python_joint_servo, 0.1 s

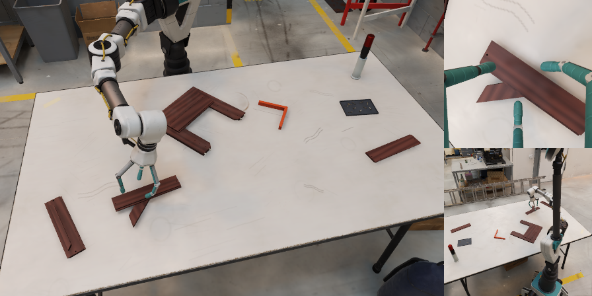R joints 108 57 -100 43 -104 91 90, 631 -663 815, -12 -30 -95, 23 92 -32, 80, tips 0 -46 199, 40 24 200, -40 23 200. Torso joints 208. Base. Camera 1303 -908 1783, -47 46 -76, 69 73 1
arm.servo_j([1.880, 1.002, -1.749, 0.754, -1.807, 1.595, 1.565])
arm.gripper.move(0.080)
arm.move_thumb(0.000, -0.046, 0.199)
arm.move_index(0.040, 0.024, 0.200)
arm.move_middle(-0.040, 0.023, 0.200)
torso.move(0.208)
base.move(0.000, 0.000, 0.000)

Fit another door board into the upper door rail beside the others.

arm.servo_j([1.878, 0.997, -1.747, 0.741, -1.812, 1.586, 1.586])
arm.move_middle(-0.040, 0.023, 0.199)
